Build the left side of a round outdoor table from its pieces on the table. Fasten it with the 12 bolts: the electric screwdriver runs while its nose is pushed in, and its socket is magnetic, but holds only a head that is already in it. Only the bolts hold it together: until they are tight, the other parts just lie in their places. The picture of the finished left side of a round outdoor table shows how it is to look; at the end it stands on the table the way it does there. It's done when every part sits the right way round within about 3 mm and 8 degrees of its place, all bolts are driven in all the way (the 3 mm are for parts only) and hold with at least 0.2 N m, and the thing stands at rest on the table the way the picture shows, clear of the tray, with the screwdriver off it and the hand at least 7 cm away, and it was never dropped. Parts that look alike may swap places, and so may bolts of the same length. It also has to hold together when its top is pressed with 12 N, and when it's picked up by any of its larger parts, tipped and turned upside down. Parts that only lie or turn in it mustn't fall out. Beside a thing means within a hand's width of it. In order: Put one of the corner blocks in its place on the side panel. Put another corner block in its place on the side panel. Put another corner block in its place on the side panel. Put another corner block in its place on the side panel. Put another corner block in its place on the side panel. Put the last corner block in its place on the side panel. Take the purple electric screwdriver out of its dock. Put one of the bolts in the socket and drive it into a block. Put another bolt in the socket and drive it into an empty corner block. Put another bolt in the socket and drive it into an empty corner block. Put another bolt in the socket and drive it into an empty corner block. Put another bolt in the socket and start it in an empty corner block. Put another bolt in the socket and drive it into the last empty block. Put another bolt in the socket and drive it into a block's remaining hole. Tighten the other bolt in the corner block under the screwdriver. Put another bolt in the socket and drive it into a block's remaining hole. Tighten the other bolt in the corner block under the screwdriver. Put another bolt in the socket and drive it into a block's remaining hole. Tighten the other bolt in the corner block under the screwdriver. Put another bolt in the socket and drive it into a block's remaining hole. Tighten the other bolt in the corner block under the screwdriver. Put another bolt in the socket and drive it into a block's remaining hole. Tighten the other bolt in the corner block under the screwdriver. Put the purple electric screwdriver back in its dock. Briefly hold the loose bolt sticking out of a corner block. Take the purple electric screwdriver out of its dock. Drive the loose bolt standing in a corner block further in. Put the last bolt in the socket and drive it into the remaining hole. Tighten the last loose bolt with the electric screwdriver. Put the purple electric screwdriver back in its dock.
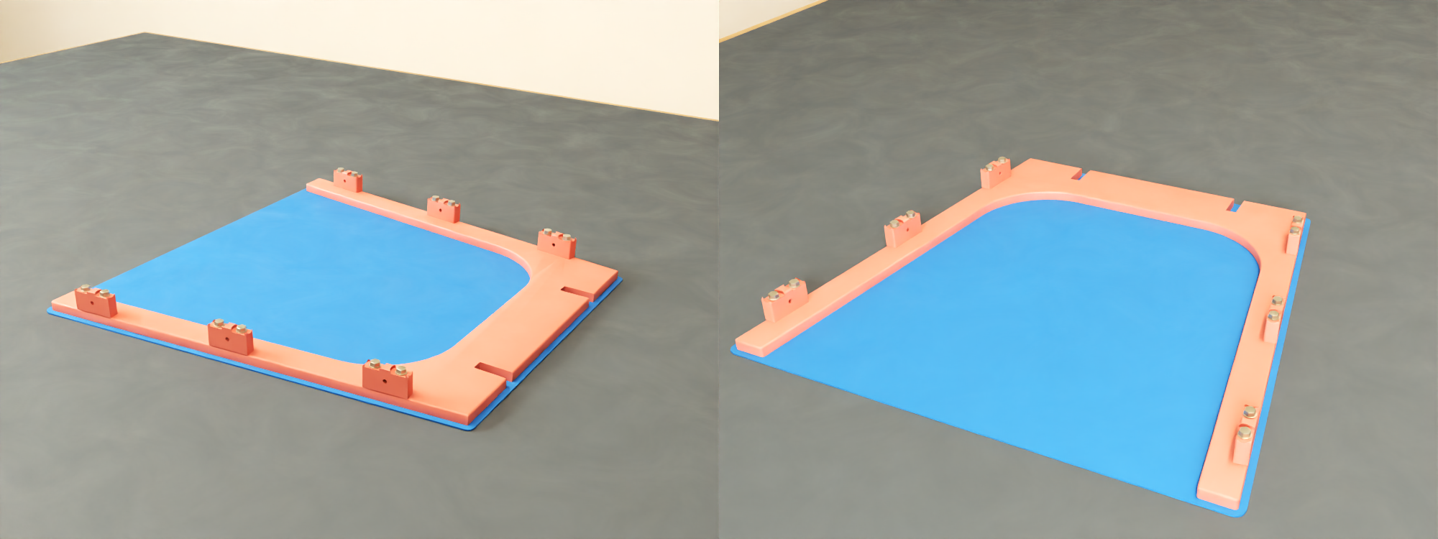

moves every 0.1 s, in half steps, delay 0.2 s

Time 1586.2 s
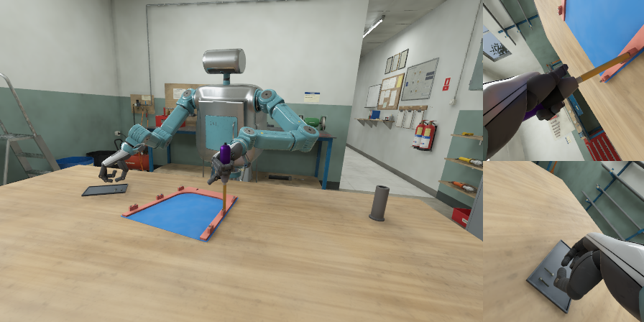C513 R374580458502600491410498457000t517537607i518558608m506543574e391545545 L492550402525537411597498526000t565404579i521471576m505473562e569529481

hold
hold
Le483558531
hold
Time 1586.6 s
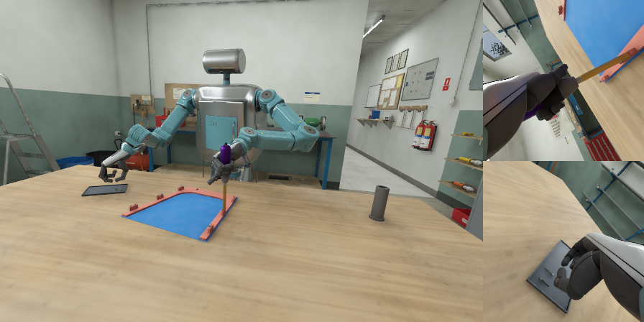C513 R374580458502600491410498457000t517537607i518558608m506543574e391545545 L492550402525538411596498527000t565403578i521471575m505474561e569529481

L503514501
L503510501
L503512501
hold
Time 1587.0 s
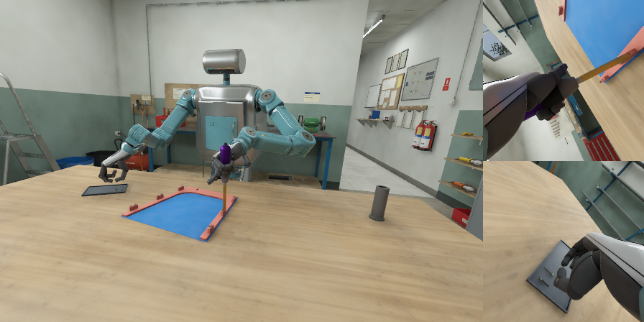C513 R374580458502600491410498457000t517537607i518558608m506543574e391546545 L492550402525538411597498526000t565403578i521471576m505473563e567535484

hold
L500514500
hold
hold
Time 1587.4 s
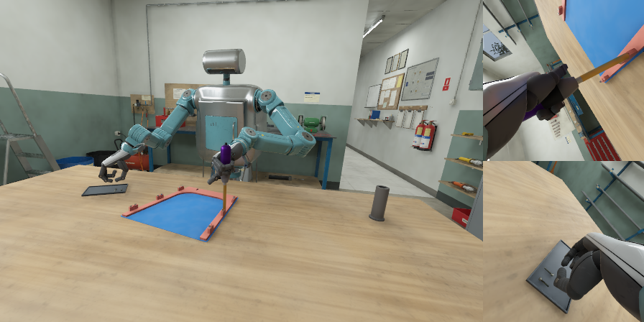C513 R374580458502600491410498457000t517537607i518558608m506543574e391546545 L492550402525537411597499526000t565404579i521471576m505473563e567535484

hold
hold
hold
Le496514511
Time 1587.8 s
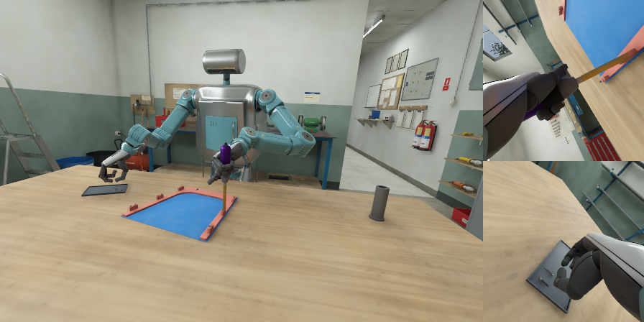C513 R374580458502600491410498457000t517537607i518558608m506543574e391546545 L492550402525537411597499526000t565404579i521471576m505473563e567535484

hold
L501510502
L501504502
L501502502
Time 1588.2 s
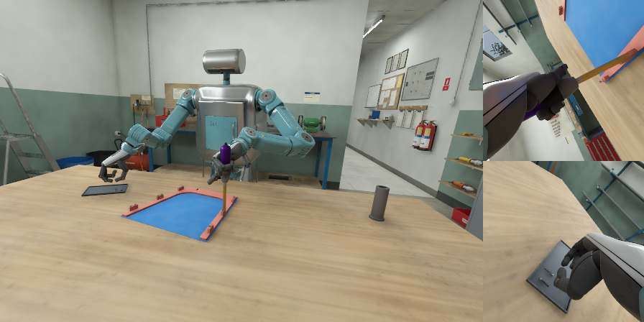C513 R374580458502600491410498457000t517537607i518558608m506543574e391546545 L492550402525537411597499526000t565404579i521471576m505473563e566536485

L499502503
L492502506496500491500
L480502509494500481500
L469504509494500472500
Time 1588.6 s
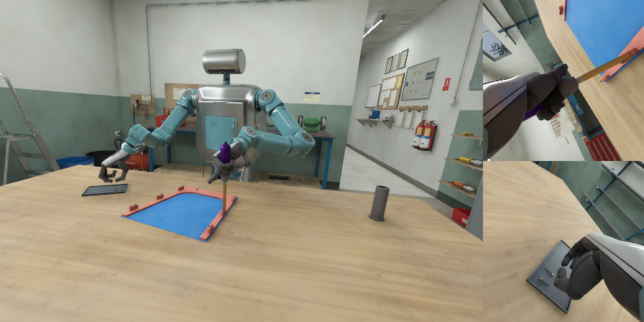C513 R374580457502600491410498457000t517537607i518558608m506543574e391546545 L492549402525537410596498526000t565404579i521471576m505473563e566536485

L463506510492500466500
L459508512491502465500
L459510512493502464500
L473508508496500476500
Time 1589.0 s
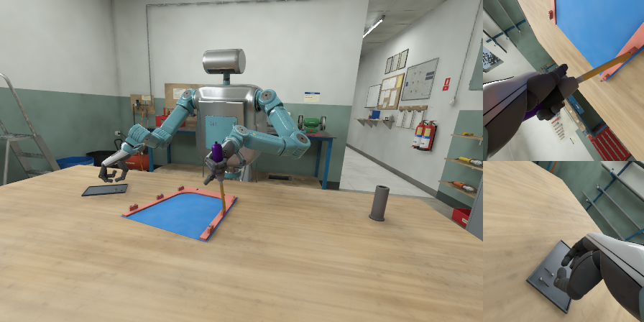C513 R374580457502600491410498457000t517537607i518558608m506543574e391546545 L486548404531526409594480527000t565404579i521471576m505473563e557538481

L491502504
L506494499500500500500
L514486496501500508500
L522478490504500518500
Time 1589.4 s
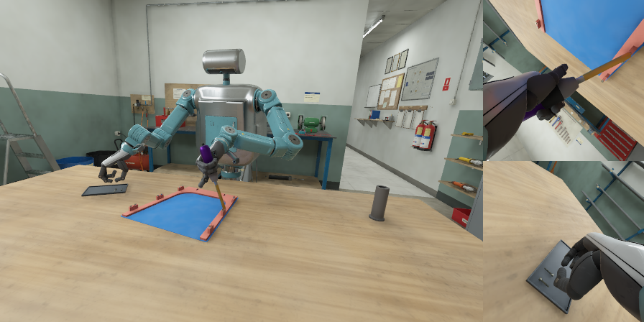C513 R374580457502600491410498457000t517537607i518558608m506543574e391546545 L481548405534519408591469527000t565404579i521470576m505473563e553538480

L532478484508500527500
L535484476509500531500
L532488473509500531500
L525492478507500525500
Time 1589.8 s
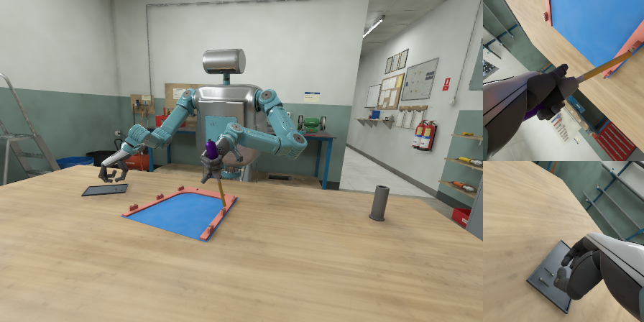C513 R374580457502600491410498457000t517537607i518558608m506543574e391546545 L486545403531527409595482527000t565404579i521470576m505473563e560536481

L520498487505500517500
L513502494502500510500
L504506498
L500508500
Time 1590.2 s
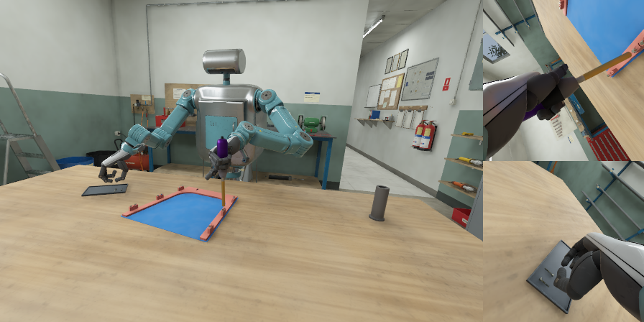C513 R374580457502600491410498457000t517537607i518558608m506543574e391546545 L491544398526536410596497526000t565404579i521470576m505473563e564535482

hold
hold
L498498501
hold
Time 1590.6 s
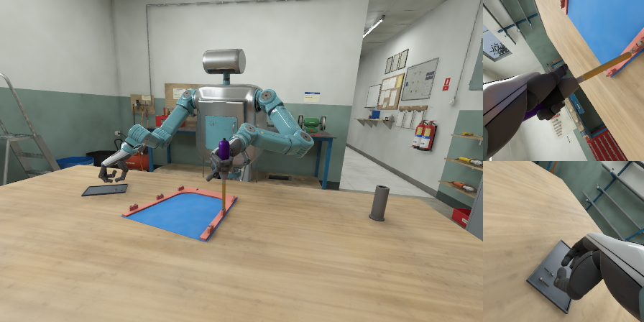C513 R374580457502600491410498457000t517537607i518558608m506543574e391546545 L492545398525536410596498526000t565404579i521470576m505473563e564535483

hold
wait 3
L500498500503500501500
hold
hold
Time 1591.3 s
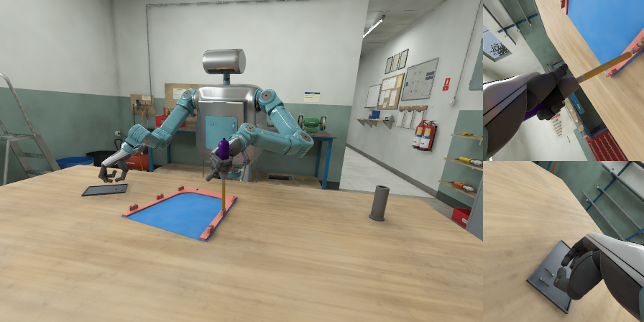C513 R374580457502600491410498457000t517537607i518558608m506543574e391546545 L491545398525536410596498526000t565404579i521470576m505473563e564535483

L501500502
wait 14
L498500501
L496502502
L498506501
L500508500
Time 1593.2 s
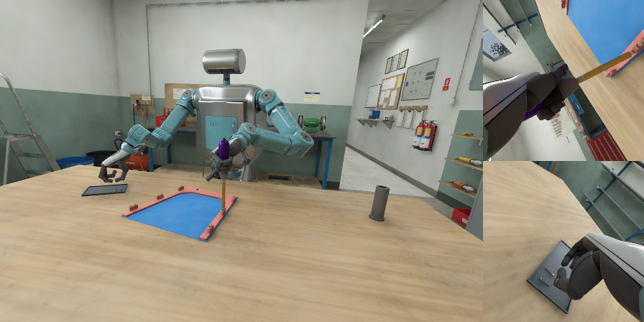C513 R374580457502600491410498457000t517537607i518558608m506543574e391546545 L491545398525536410596498526000t565404579i521470576m505473563e564536483

L498506501
L498504501
hold
L500504500
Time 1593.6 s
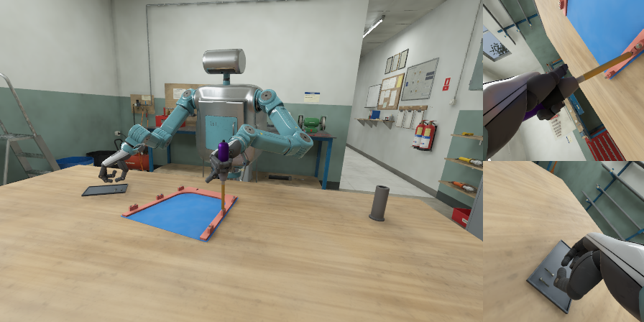C513 R374580457502600491410498457000t517537607i518558608m506543574e391546545 L491547398525536410596498526000t565404579i521470576m505473563e563536483

L500506500
L500498500
hold
hold
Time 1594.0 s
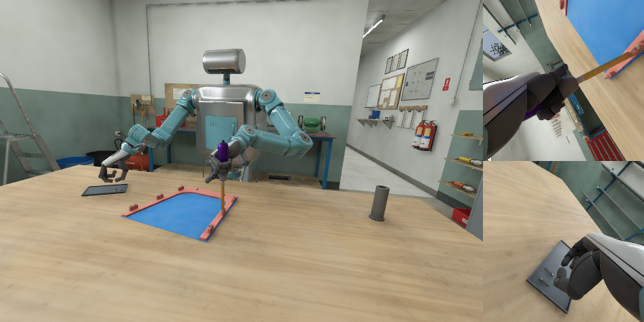C513 R374580457502600491410498457000t517537607i518558608m506543574e391546545 L491547398525537410596498526000t565404579i521470576m505473563e563536483

hold
hold
hold
hold
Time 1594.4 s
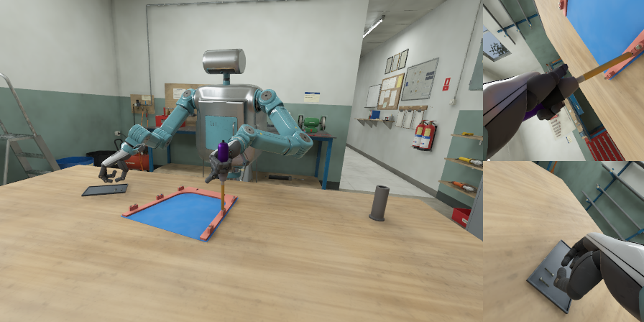C513 R374580457502600491410498457000t517537607i518558608m506543574e391546545 L491547398525537410596498526000t565404579i521470576m505473563e563536483

L500500500
L502504499
L502508499
L502514499
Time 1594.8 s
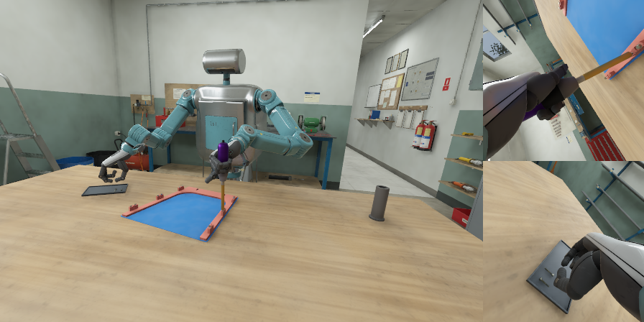C513 R374580457502600491410498457000t517537607i518558608m506543574e391546545 L491547398525536410596498526000t565404579i521470576m505473563e563536483

L502514499
L502512499
hold
L500510500
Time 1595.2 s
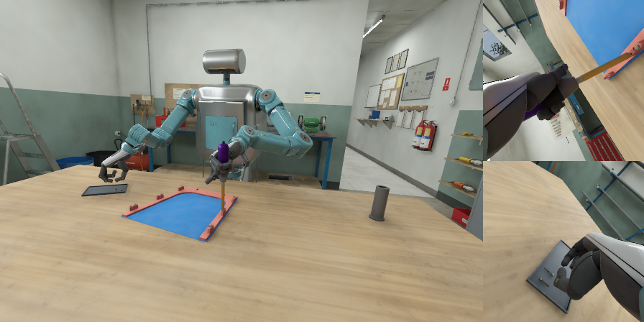C513 R374580457502600491410498457000t517537607i518558608m506543574e391546545 L491548398525537411596498526000t565404579i521470576m505473563e563537483

hold
L500510500
L501512502
hold
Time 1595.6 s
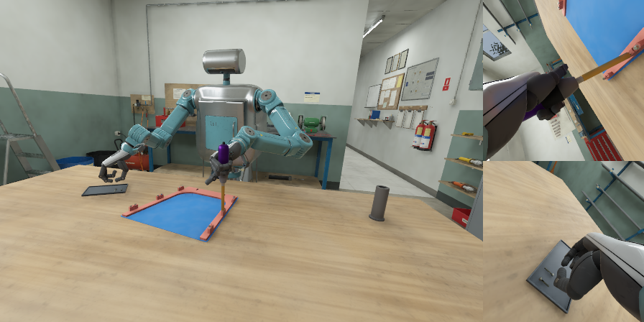C513 R374580457502600491410498457000t517537607i518558608m506543574e391546545 L491548398525537411596498526000t565404579i521470576m505473563e563537483

hold
L500512500
hold
hold
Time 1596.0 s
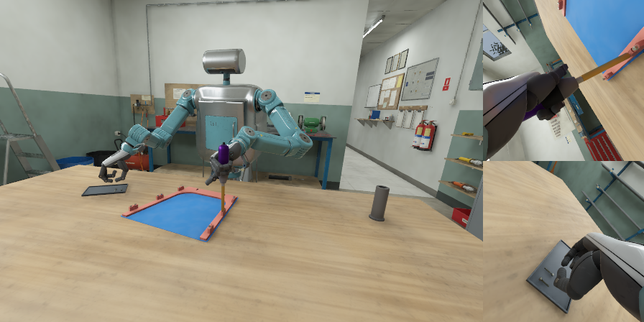C513 R374580457502600491410498457000t517537607i518558608m506543574e391546545 L491549398525537411596498526000t565404579i521470576m505473563e563537483

L500512500
hold
L501514502
hold
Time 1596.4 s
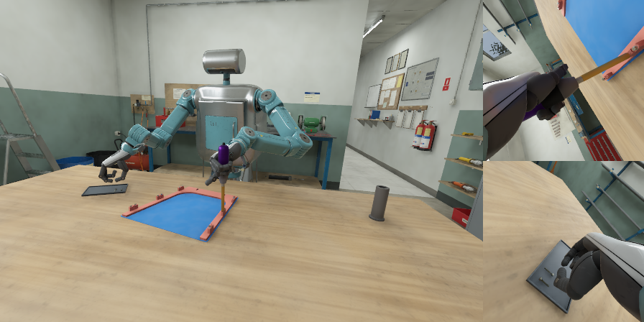C513 R374580457502600491410498457000t517537607i518558608m506543574e391546545 L491549398525537411596498526000t565404579i521470576m505473563e563537483

hold
hold
hold
L500512500
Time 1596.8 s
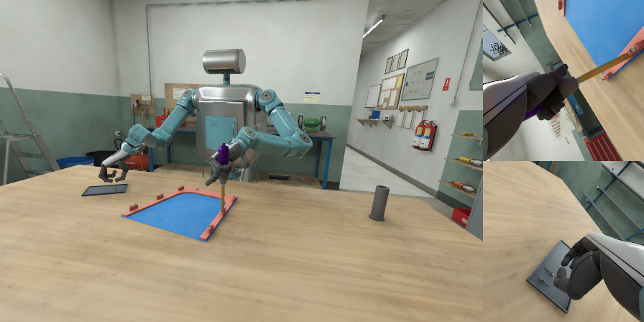C513 R374580458502600491410498457000t517537607i518558608m506543574e391546545 L491549398525537411596498526000t565404579i521470576m505473563e563537484

L500514500
hold
hold
hold
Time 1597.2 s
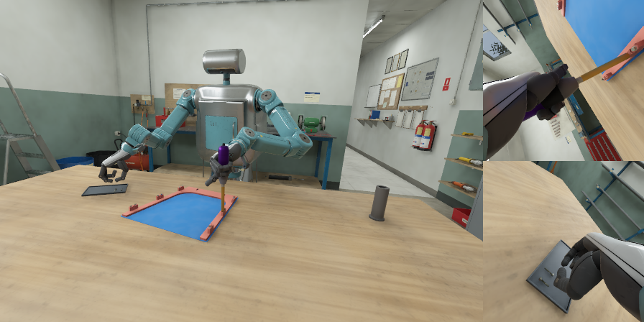C513 R374580458502600491410498457000t517537607i518558608m506543574e391546545 L491549398525537411596498526000t565404579i521470576m505473563e563537484

hold
hold
L500514500
hold
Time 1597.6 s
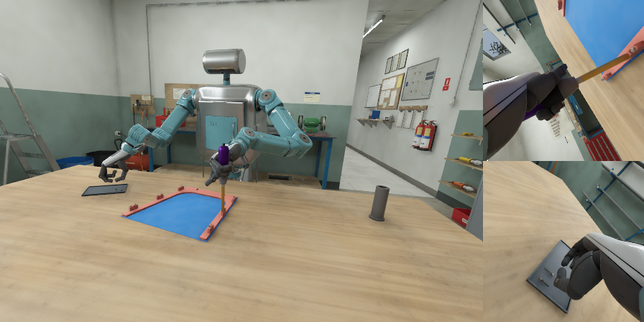C513 R374580458502600491410498457000t517537607i518558608m506543574e391546545 L491550398525538411596498527000t564403578i521471576m505473562e563537484

hold
hold
hold
hold
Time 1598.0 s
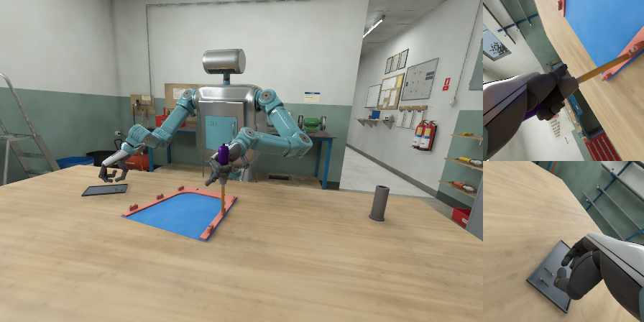C513 R374580458502600491410498457000t517537607i518558608m506543574e391546545 L491550398525538411597498526000t564403578i521471576m505473563e563537484

hold
Le484534523
hold
hold
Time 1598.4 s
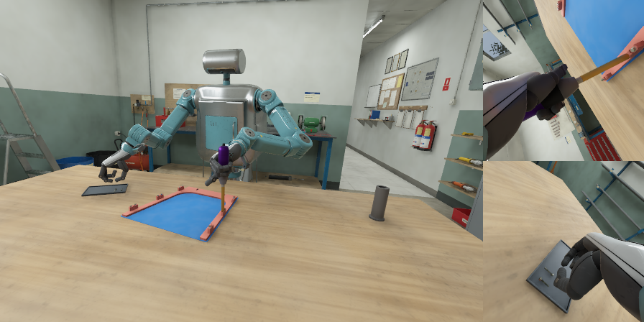C513 R374580458502600491410498457000t517537607i518558608m506543574e391546545 L491550398525537411597498526000t564403579i521471576m505473563e562539485

L501508502
L499504503
L498502501
L496502502498500496500
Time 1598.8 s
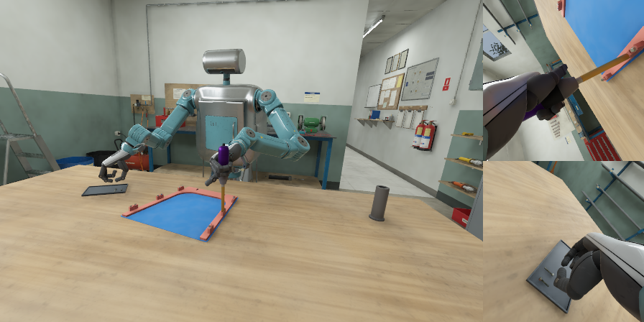C513 R374580457502600491410498457000t517537607i518558608m506543574e391546545 L491549398525537411597498526000t564403579i521471576m505473563e561540486

L487504506495502489500
L475504509493502479500
L465504511493500470500
L461506511492500466500
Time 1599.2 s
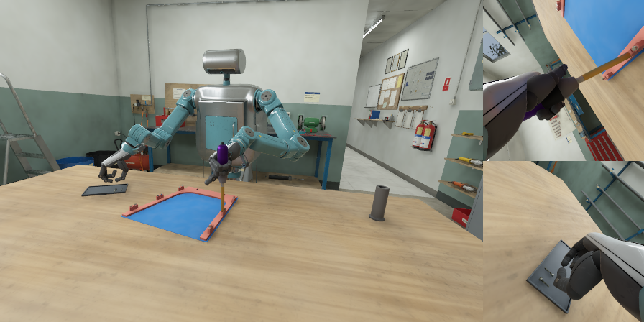C513 R374580457502600491410498457000t517537607i518558608m506543574e391546545 L489548399526534410596494526000t564403579i521471576m505473563e559541484

L459508512491500465500
L461510511493500468500
L476506506496500480500
L495500502
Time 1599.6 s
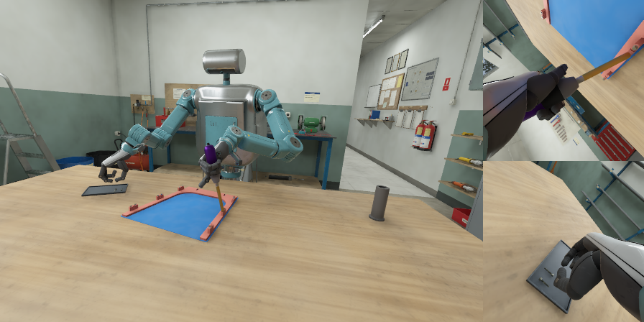C513 R374580457502600491410498457000t517537607i518558608m506543574e391546545 L481548401533522408593473527000t564404579i521471576m505473563e549541481

L506490499500500504500
L514482496503500512500
L515478494504500514500
L511480491503500512500
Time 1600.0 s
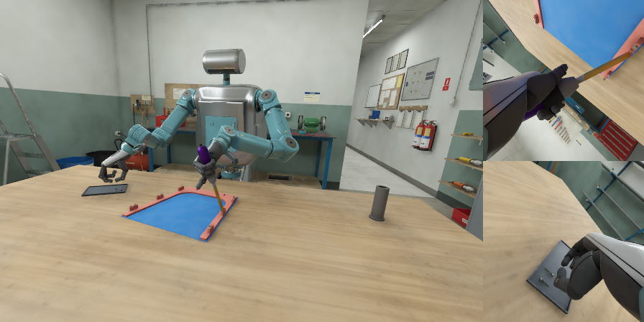C513 R374580457502600491410498457000t517537607i518558608m506543574e391546545 L480547401534520408592471527000t565404579i521470576m505473563e550541481

L504488494501500508500
hold
L500498500
hold
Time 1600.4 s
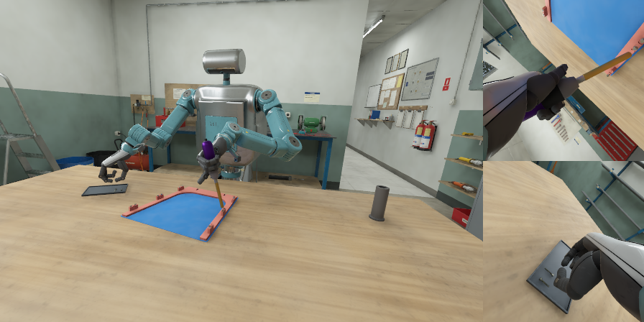C513 R374580457502600491410498457000t517537607i518558608m506543574e391546545 L482544400532524408594477527000t565404579i521470576m505473563e551540481

hold
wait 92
R503500501497498499500
R504502500497494497500
R507506501494490496500
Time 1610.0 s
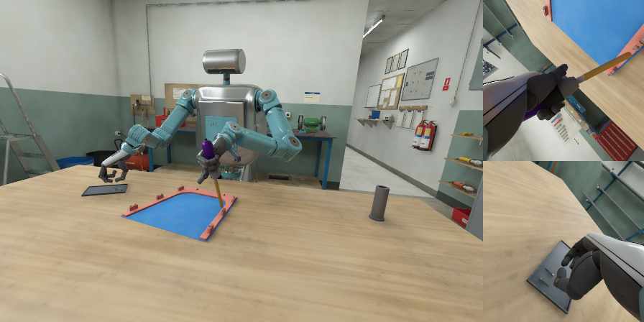C513 R374580457503600490410498457000t517537607i518558608m506543574e391546545 L482544399532523408593477527000t565404579i521470576m505473563e551540481

R512508501490486493500
R515512504488482492500
R517514503485480491500
R517516503487480490500
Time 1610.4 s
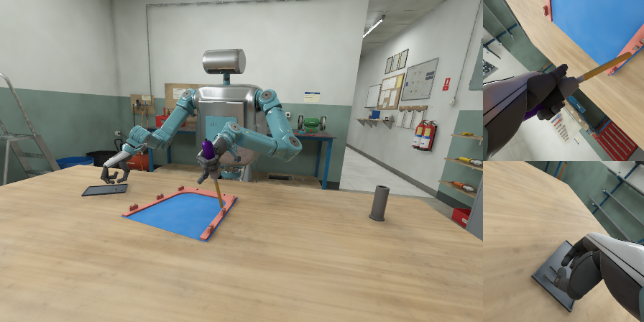C513 R377581457508598485415499448000t517537607i518558608m506543574e390549550 L482544399532523408594477527000t565404579i521470576m505473563e551540481

R516518502488482492500
R512516501490486493500
R506514499493492494500
R504510500497496497500
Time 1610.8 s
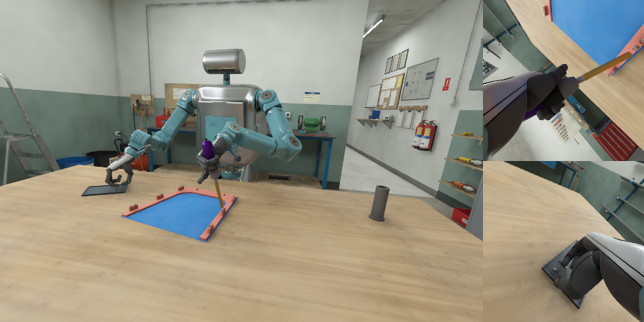C513 R380585457516596478422498437000t517537607i518558608m506543574e389551557 L482544399532523408594477527000t565404579i521470576m505473563e551540481

R502508499
R500504500
hold
hold
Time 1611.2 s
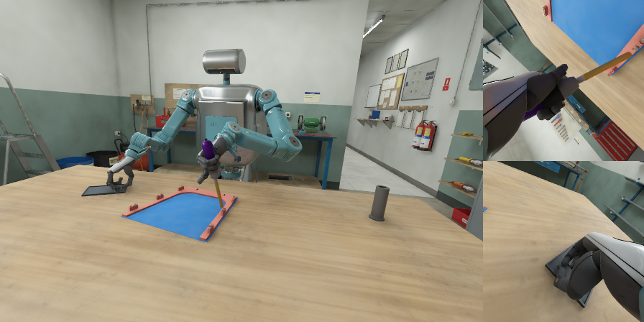C513 R381587457518596477423498436000t517537607i518558608m506543574e389552557 L482544399532523408593477527000t565404579i521470576m505473563e551540481

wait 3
R500502500
R500506500
R500508500
R501506502
R500500500
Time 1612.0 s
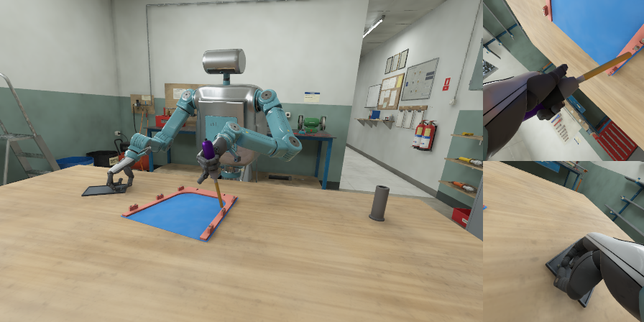C513 R381588457518596476423498436000t517537606i518558608m506543574e389552557 L482544399532523408593477527000t565404579i521470576m505473563e551540481

hold
R500500500
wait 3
Rt501500500
hold
R501500502t500505500i500495500
Rt500504500
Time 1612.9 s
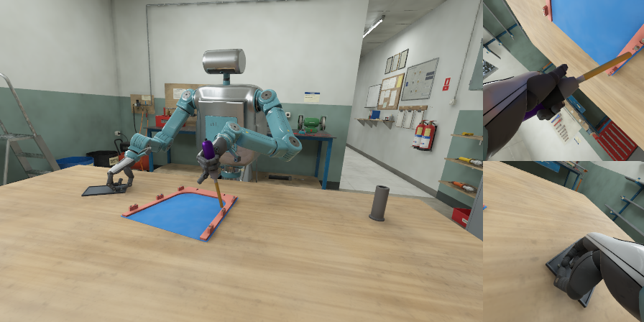C513 R381588457518596477423499436000t518537606i518558608m506543574e389552557 L482544399532523408593477527000t565404579i521470576m505473563e551540481

Rt500504500i501495500
R500502500t500501500i500498500
Rt500501498i500498498
R500504500t501503497i501496497m500500497
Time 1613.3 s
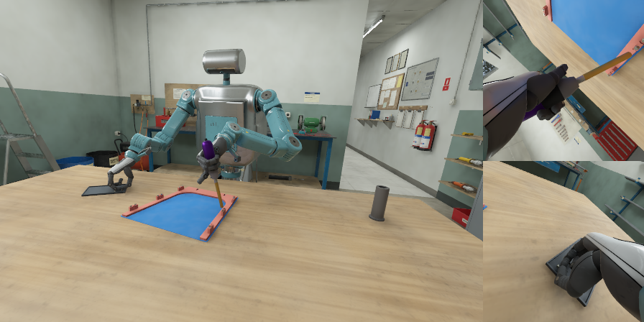C513 R381588457518596476423498436000t518540607i519554609m506543574e389552558 L482544399532523408593477527000t565404579i521470576m505473563e551540481

Rt500505497i501494497
Rm500500497
Rm500500497
Rm500500497
